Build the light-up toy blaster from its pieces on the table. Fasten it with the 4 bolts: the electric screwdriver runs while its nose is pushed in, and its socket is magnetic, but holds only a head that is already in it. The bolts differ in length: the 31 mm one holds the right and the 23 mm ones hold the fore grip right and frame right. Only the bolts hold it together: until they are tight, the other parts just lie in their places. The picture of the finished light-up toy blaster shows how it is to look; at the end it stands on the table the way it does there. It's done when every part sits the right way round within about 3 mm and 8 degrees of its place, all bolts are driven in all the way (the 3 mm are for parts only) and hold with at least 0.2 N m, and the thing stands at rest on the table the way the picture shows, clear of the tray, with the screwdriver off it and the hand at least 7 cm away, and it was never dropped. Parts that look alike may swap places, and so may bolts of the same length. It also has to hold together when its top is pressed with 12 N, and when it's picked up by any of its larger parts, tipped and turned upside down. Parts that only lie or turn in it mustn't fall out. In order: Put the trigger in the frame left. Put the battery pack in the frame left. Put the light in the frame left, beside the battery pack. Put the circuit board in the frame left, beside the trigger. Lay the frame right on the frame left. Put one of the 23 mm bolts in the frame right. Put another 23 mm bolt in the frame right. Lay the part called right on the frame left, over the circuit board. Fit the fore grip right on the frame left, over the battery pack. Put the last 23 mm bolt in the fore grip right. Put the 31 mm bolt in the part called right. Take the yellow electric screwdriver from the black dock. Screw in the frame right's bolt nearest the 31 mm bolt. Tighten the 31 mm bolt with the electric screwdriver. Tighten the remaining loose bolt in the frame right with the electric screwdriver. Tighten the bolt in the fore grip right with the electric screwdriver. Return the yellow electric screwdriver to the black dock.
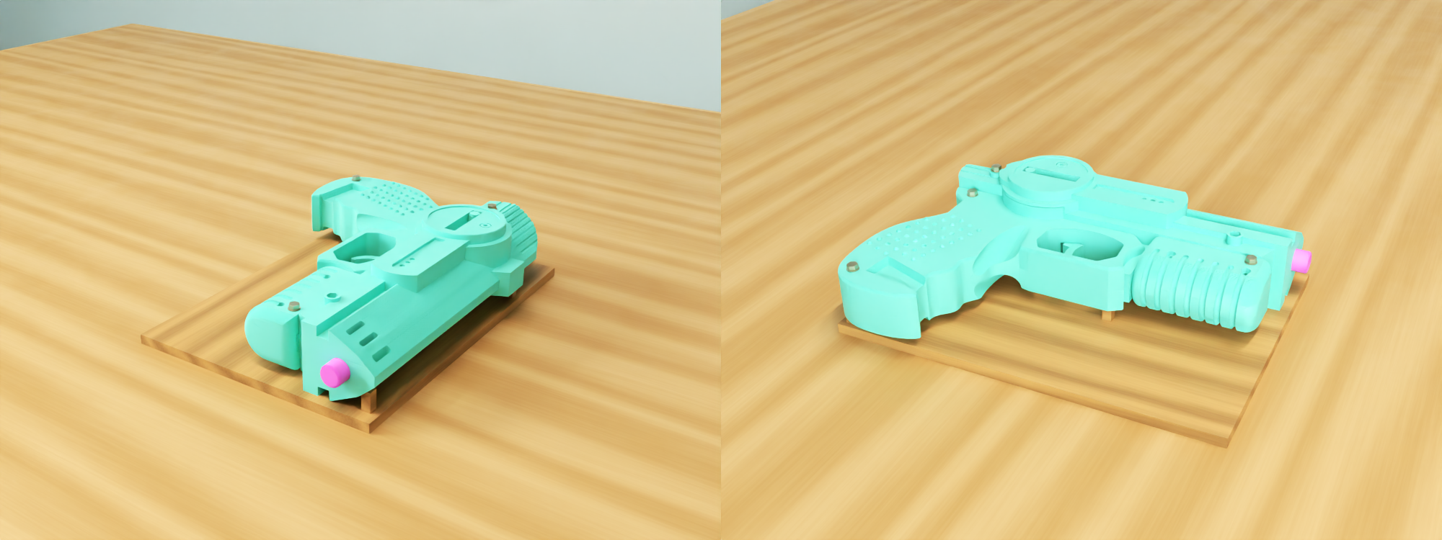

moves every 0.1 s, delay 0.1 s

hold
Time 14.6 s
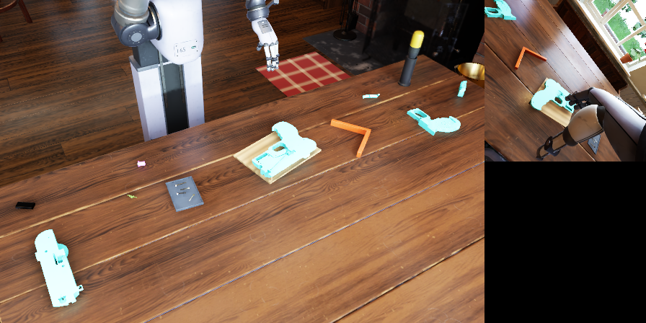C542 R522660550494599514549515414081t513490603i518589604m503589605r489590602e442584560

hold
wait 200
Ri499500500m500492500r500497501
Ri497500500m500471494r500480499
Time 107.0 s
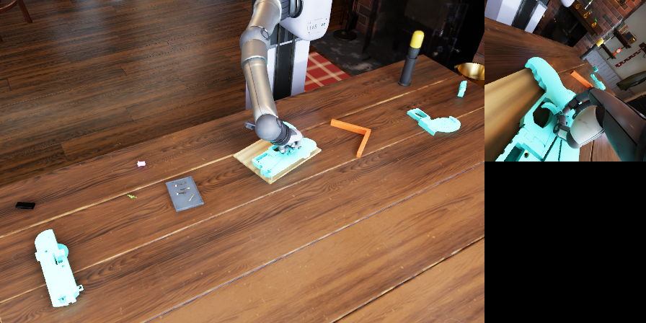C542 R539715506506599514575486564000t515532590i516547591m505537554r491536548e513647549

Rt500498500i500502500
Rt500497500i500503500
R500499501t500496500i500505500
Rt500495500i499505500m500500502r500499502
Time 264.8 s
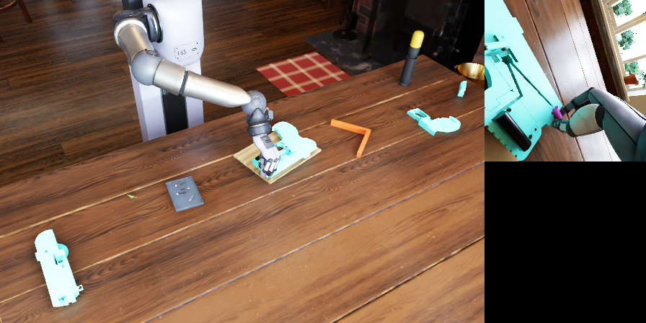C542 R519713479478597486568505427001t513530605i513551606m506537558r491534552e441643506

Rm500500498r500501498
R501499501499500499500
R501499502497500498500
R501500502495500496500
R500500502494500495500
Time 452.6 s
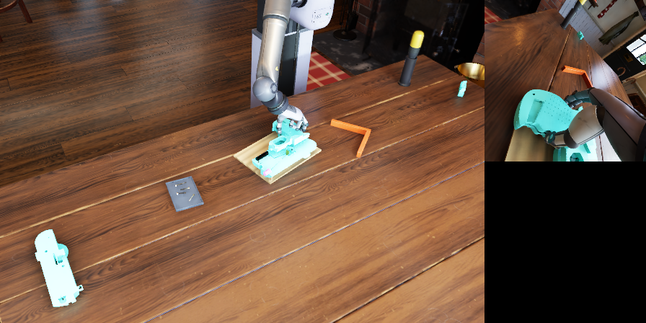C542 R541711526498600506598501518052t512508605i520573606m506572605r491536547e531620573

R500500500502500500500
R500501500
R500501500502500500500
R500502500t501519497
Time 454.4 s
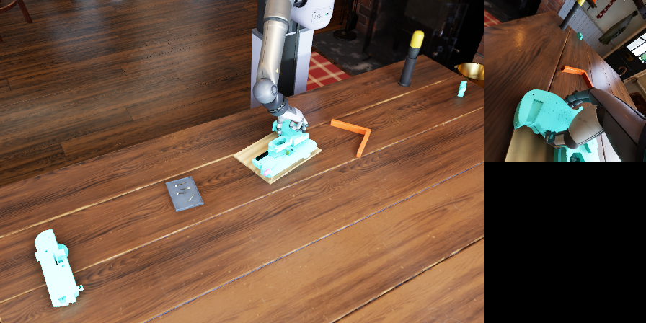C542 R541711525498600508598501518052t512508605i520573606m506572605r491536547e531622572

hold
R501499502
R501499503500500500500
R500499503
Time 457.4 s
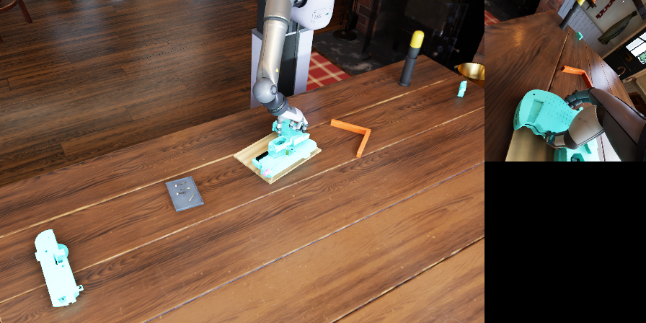C542 R541711526498600508599500517052t512508604i519573605m505572605r491536547e531621572

R500501501502500500500i500492500
R500502501502500500500
R501502501502499500500
R501502501
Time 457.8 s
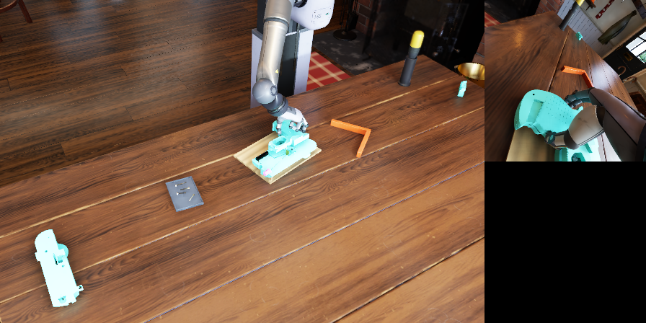C542 R541711525498600510599500517052t512508604i520573605m506572605r491536547e531622572

R501503501
R500499501500500500500
hold
hold
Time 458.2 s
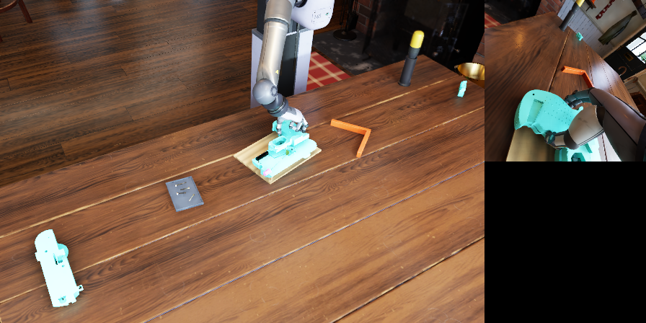C542 R541711525498599510598500518052t512508604i520573605m506572605r491536547e531623572

hold
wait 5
R501498501
R501496501499500500500
R501492501498500500500
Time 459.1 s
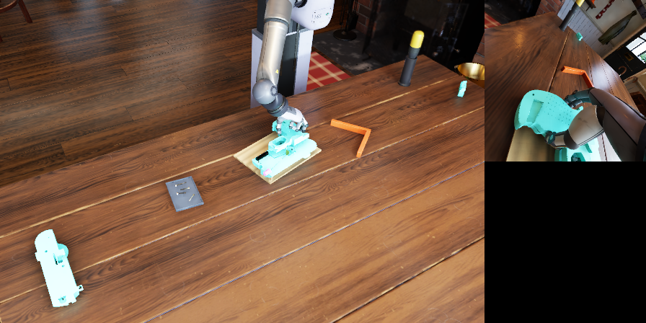C542 R541711525498599510598500517052t512508604i520573605m506572605r491536547e531623572

R501490501496500500500
R500490501
R500492501497500500500m499490498
R500494501498500500500
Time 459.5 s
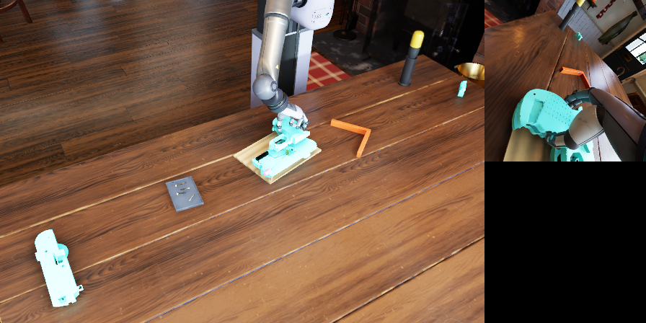C542 R541708525498600507598501517052t511508604i520573605m506573605r491536547e531619573

hold
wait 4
Rt502520498
hold
hold
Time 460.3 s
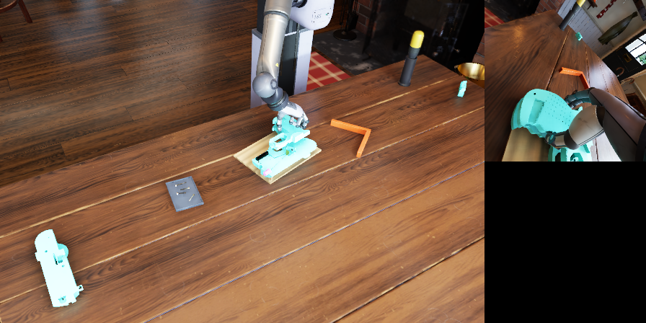C542 R541707525498600505598501517052t512508604i520573605m505572605r491536547e531618573

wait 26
R501500502
R501503502498500499500
R501507503497501499500
R500506502
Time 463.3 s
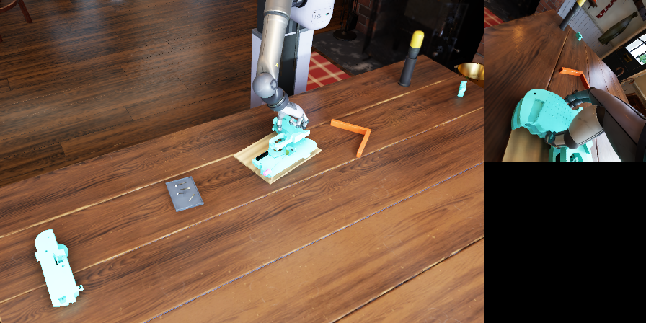C542 R541708525498600505598501517052t512508605i520573605m505572605r491536547e531618573

R501504501
hold
R501501500
R501500501
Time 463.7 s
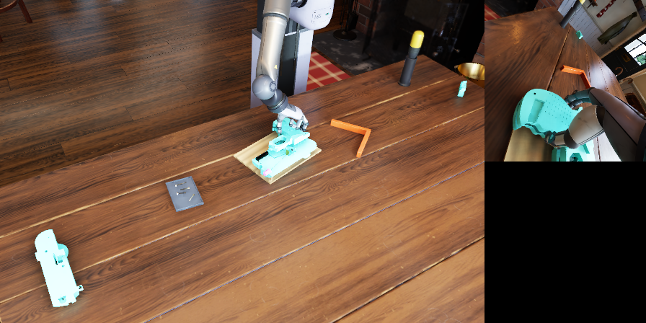C542 R541710525499600503599500516052t512508605i520573605m505572605r491536547e531619573

Rm500490498
R500499502
R500499502
hold
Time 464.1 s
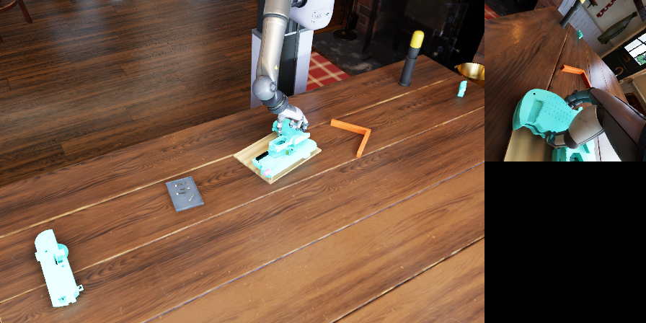C542 R542711526499600503599500516052t512508605i520573605m505572605r491536547e531619573

R499499502
R499499501
R499499501501500500500
R500499500i499491500
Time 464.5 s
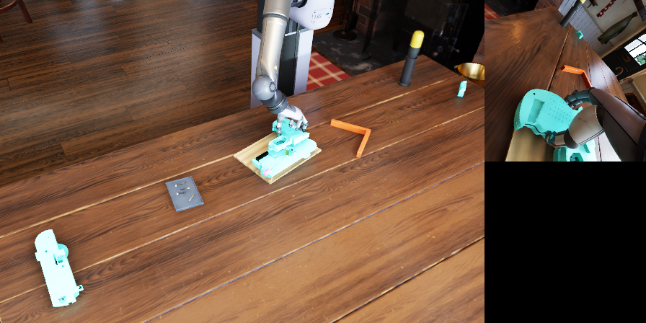C542 R541711526499600503599500516052t512508605i520573605m505572605r491536547e531619573

R500499499
R501499499
hold
R502499502
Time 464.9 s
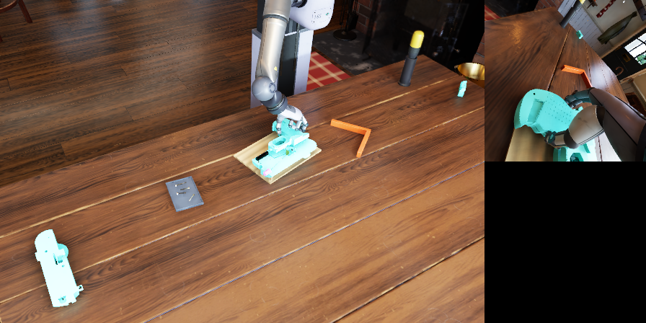C542 R541711525499600504599500516052t512508605i520573605m505573605r491536547e531620573

R502500502
hold
R501499502501500500500
hold
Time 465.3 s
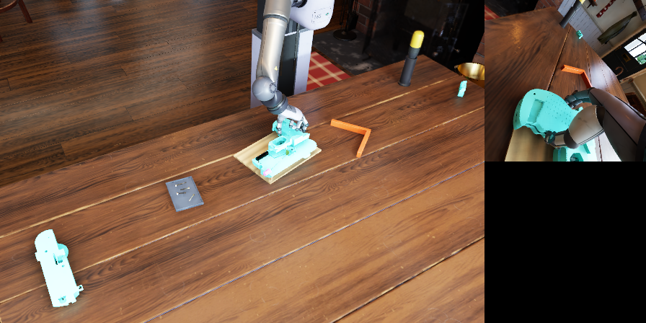C542 R541711525499600504599500516052t512508605i519573605m505572605r491536547e531619573

hold
hold
hold
hold
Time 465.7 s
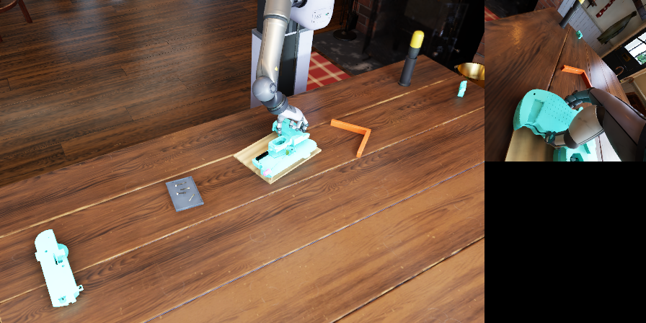C542 R541711526499600505599500516052t512508605i519573605m505572605r491536547e531620573

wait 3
R500500501
R500501501501500499500
hold
R500501501502500500500
R500501500
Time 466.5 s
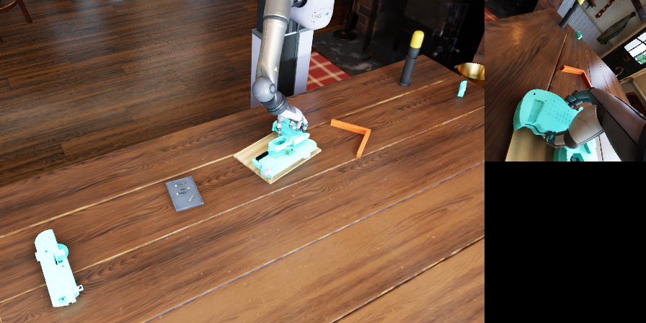C542 R541711526500600506599499516052t512508605i519573605m505572605r491536547e531620572

R500502500502500500500
R500502500502500500500
R500503501
R500499500500500500500
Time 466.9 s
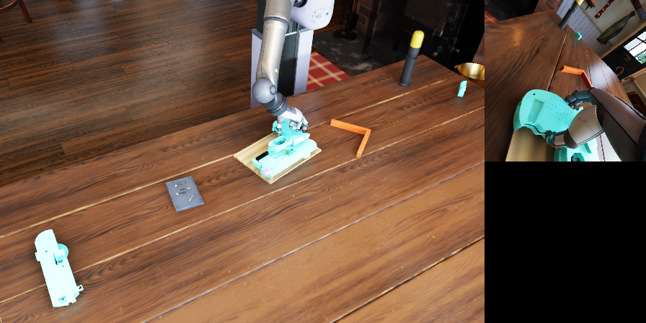C542 R541711525499600508599499516052t512508605i519573605m505572605r491536547e531622572

R500499501500500500500
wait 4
Ri500491500
Rt501520497
hold
hold
R501500501498499500500
R501500501497499500500
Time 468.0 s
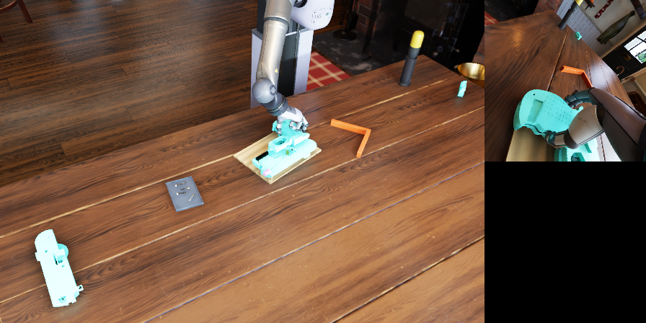C542 R541711525499600508599500516052t512508604i520573606m505573605r491536547e531622572

Rt500519498
hold
R501500502
hold
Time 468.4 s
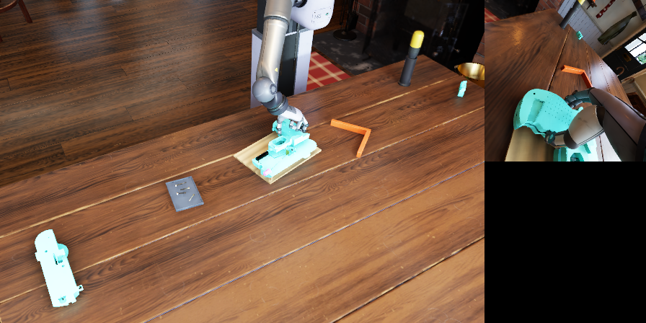C542 R541711525499600506599500517052t512508604i520573606m505572605r491536547e531621572

R500500503
R499500503
R499500502
R499500502i500492500
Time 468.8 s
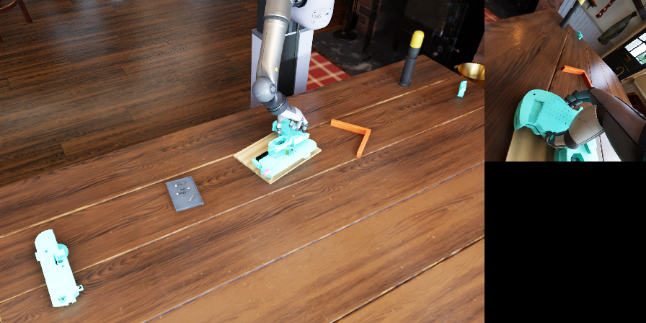C542 R541711526499600506599500517052t512507604i519573606m505572605r491536547e531620572

R499500501
R499500500501500499500
Rt502520498
R501500499
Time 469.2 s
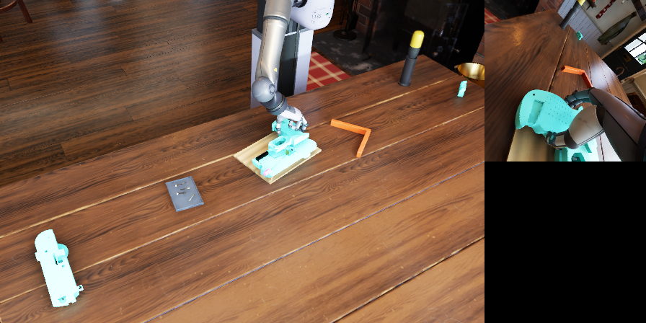C542 R541711526499600506599500517052t511508604i520573606m505572605r491536547e531621572

hold
R502500499
R503500500
R503500501500500500500
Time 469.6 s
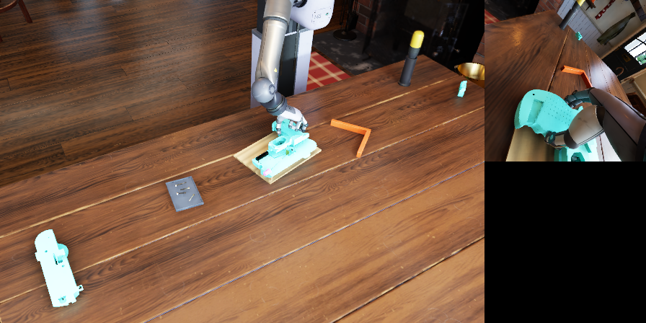C542 R541711525500600507599499517052t512508604i520573606m506572605r491536547e531621572

R503501502
hold
R501500503
hold
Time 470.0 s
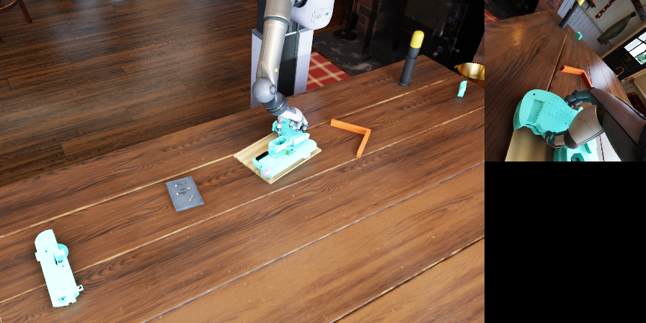C542 R541711525499600507599500517052t512507605i520573606m505572605r491536547e532621572

hold
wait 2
R501501502501499500500
hold
hold
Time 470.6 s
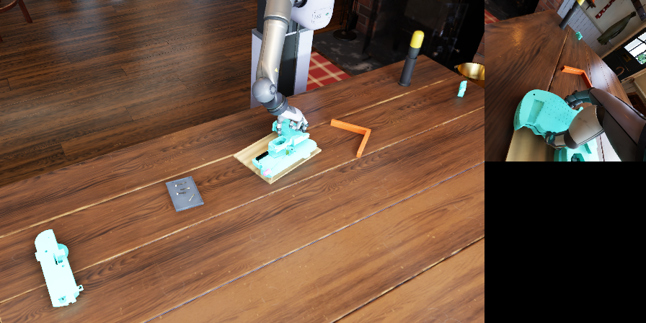C542 R541711526499600507599500517052t512507605i520573606m505572605r491536547e531621572

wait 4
R500501501
R499501501
R500501501501500500500
R500502501502500500500
R500503501
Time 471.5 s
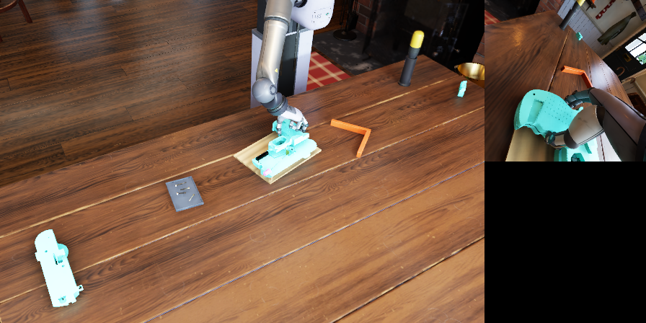C542 R541711526499600508599500517052t512508605i520573606m505572605r491536547e532622572

R500503501502500499500
R500504501
hold
R500499500500500500500
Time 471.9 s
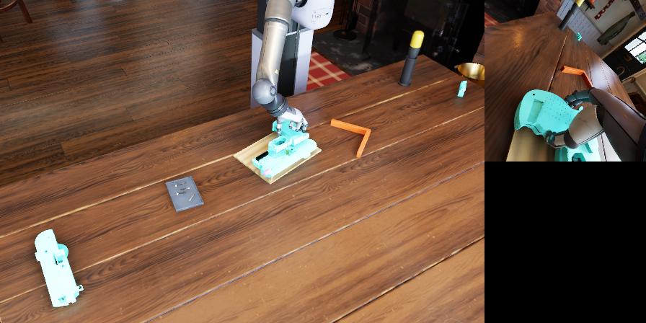C542 R541711526499600509599499517052t512508604i520573606m505572605r491536547e532623572

R500499501
hold
hold
hold
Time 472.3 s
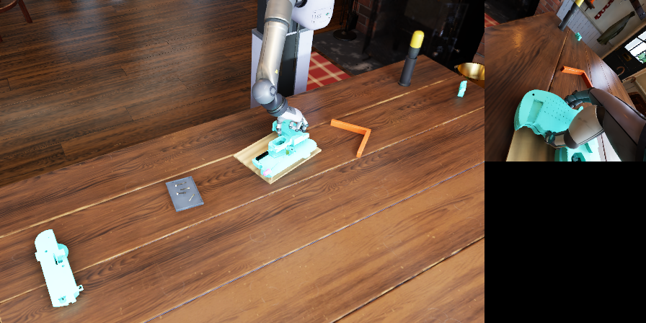C542 R541711526499600510599499517052t512508604i520573606m505572605r491536547e532623572

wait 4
R501498501
R501496501499500500500
R500493501497500500500
R500491501496500500500
R500490502496500500500
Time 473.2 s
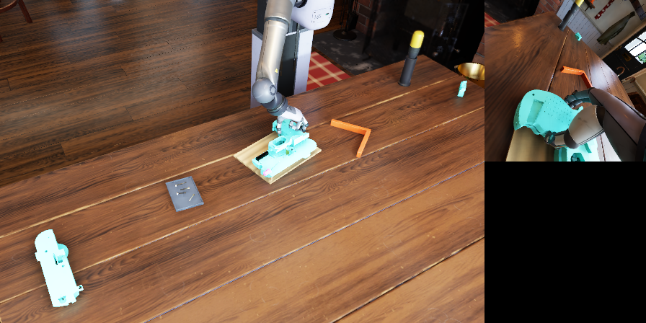C542 R541710525499600508599499517052t512508605i520573606m505572605r491536547e532621572

R501492501497500500500
R500494501
R500497501499500500500t502520498
R500498501
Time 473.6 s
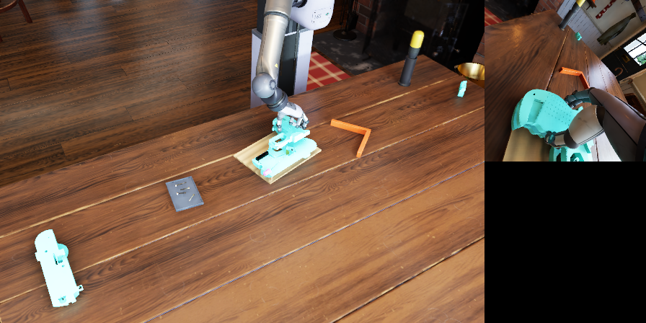C542 R541708525499600505599500517052t512508605i520573606m505572605r491536547e532618573

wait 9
Rt501520497
hold
hold
hold
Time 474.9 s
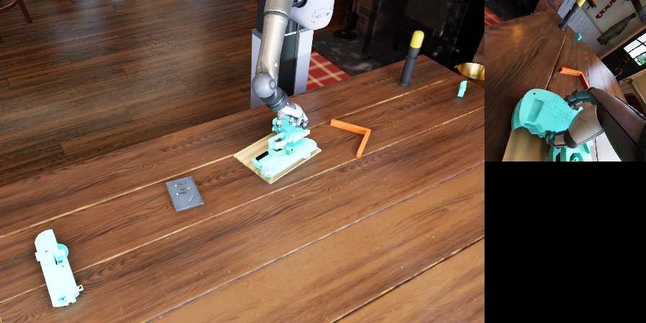C542 R541708525499600504599500517052t513508605i520573606m505572605r491536547e532618573

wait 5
Rt500520498
hold
hold
hold
Rt501520497
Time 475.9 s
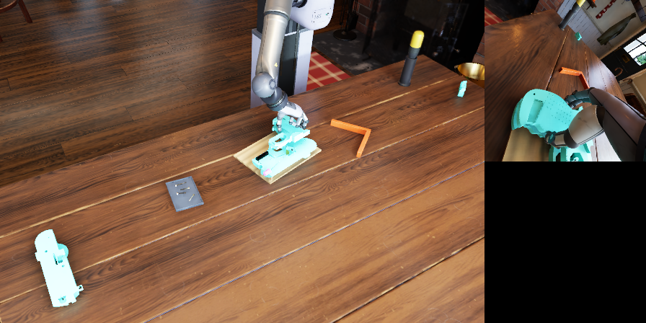C542 R541708525499600504599500517052t512508605i520573606m505573605r491536547e532618573

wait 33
Rt502519498
hold
hold
hold
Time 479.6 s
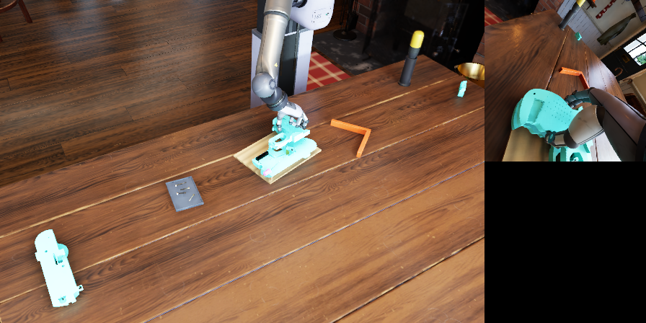C542 R541708525499600504599500517052t513508605i520573606m505573605r491536547e532618573

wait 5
Rt500519497
hold
hold
hold
hold
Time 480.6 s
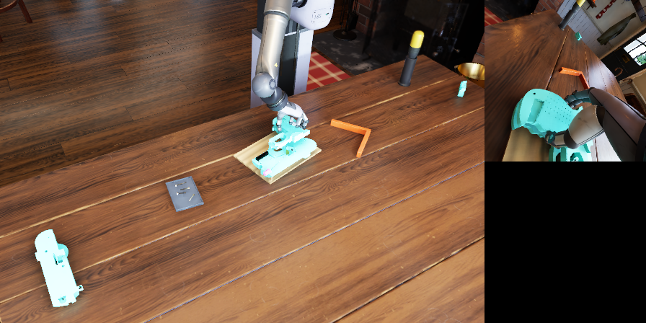C542 R541708525499600504599500517052t512508604i520573606m505573605r491536547e532618573

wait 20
R501497502
R504491506
R509486513
R517486524501500500500
R524491535502499501500
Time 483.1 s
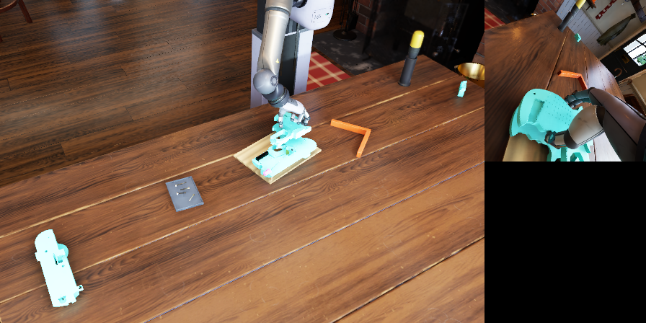C542 R543705528499600504599500517052t512508604i520573606m505573605r491536547e532615575

R528495543e511471517
R530497548502500501500
R531498550503500501500
R533499551
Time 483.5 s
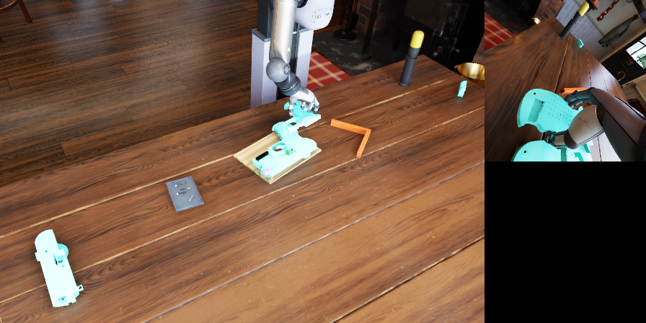C542 R553704543498600506599501517052t512508604i520573606m505573605r491536547e536605580

R534500550503500500500e510480516
R532501549503500500500
R529503546
R525505541502500501500
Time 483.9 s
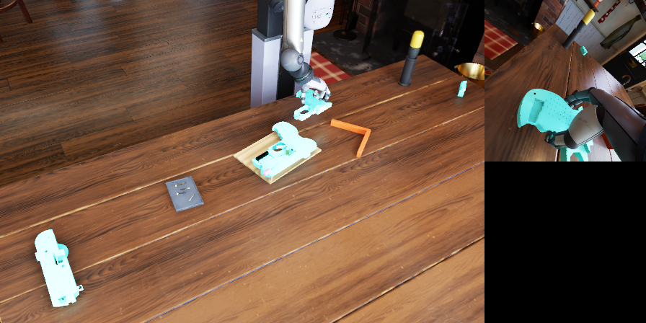C542 R564704560498599510599500517052t512508604i520573606m505573605r491536547e541597586

R521509533502500501500e503498503
R515512524
R509514514t501519498
R504513506
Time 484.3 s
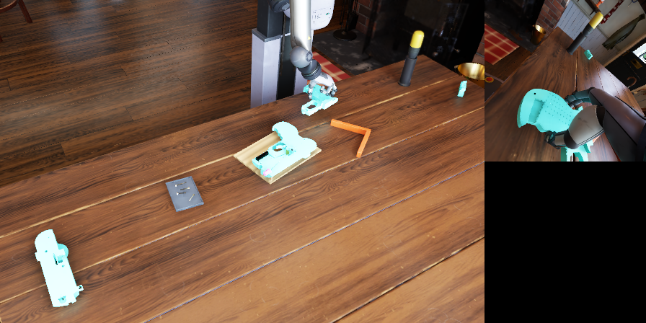C542 R571708571497599512599501517052t512508604i520573606m505573605r491536547e542595588

R502509502
hold
hold
hold
